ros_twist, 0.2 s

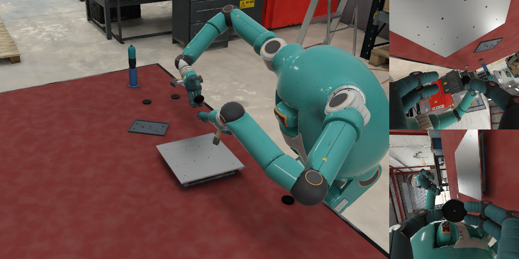R 402 -220 149, 0 97 -25, -4 -25 -97, 32, tips 0 -26 130, 12 24 130, -12 23 130. L 415 -1 167, -8 -79 -60, 86 -36 35, 49, tips 0 35 132, 12 -31 131, -12 -32 131. Base. Camera 865 1193 913, -26 -82 -52, -96 29 2

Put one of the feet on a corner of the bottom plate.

right_twist: {linear: {x: 0.042, y: 0.043, z: 0.033}, angular: {x: 1.05, y: -0.05, z: 0.00}}
right_gripper: {position: 0.017}
right_thumb: {thumb_x: 0.000, thumb_y: 0.000, thumb_z: 0.000}
right_index: {index_x: 0.000, index_y: 0.000, index_z: 0.000}
right_middle: {middle_x: 0.000, middle_y: 0.000, middle_z: 0.000}
left_twist: {linear: {x: 0.009, y: -0.209, z: 0.009}, angular: {x: -0.61, y: 0.65, z: 0.39}}
left_gripper: {position: 0.045}
left_thumb: {thumb_x: 0.000, thumb_y: -0.016, thumb_z: 0.007}
left_index: {index_x: 0.000, index_y: 0.015, index_z: -0.002}
left_middle: {middle_x: 0.000, middle_y: 0.013, middle_z: -0.005}
cmd_vel: {linear: {x: 0.000, y: 0.000}, angular: {z: 0.00}}
